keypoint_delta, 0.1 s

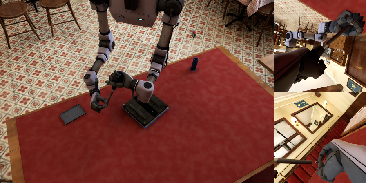R -179 1012 716, 83 -1 -56, -55 -16 -82, 0, tips 15 40 108, 21 50 109, 5 44 71, -11 41 62, -27 39 56. L -164 837 779, -86 -47 -19, 40 -41 -82, 0, tips 34 -64 103, 21 -39 66, 5 -38 66, -11 -33 62, -26 -31 59. Base. Camera 1205, 0 77 64, 100 0 0

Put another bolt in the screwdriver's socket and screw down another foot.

R502498502499501498499501498t502503499i500497498m500500500r500500500l500500499 L500499500500501500500501500t500499499i498494493m503492490r502491493l500490489
